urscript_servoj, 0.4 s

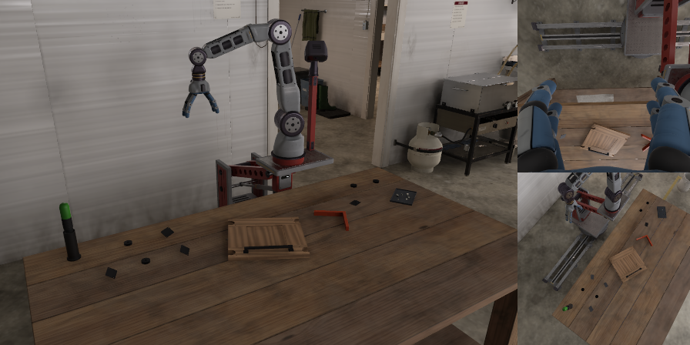R joints 107 3 108 0 69 163, 173 -408 364, 0 1 -100, 0 100 1, 126, tips 18 -74 147, 18 74 147, -18 74 147, -18 -74 147. Torso joints 368. Base. Camera 2028 -1159 881, -80 46 -38, 50 87 0
servoj([1.8665, 0.0505, 1.8789, 0.0004, 1.2126, 2.8452])
rq_move(0)
set_thumb([0.018, -0.074, 0.147])
set_index([0.018, 0.074, 0.147])
set_middle([-0.018, 0.074, 0.147])
set_ring([-0.018, -0.074, 0.147])
set_torso([0.368])
set_base([0.000, 0.000, 0.0000])

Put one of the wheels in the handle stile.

servoj([1.8947, 0.0638, 1.8868, -0.0002, 1.1906, 2.8179])
set_torso([0.322])
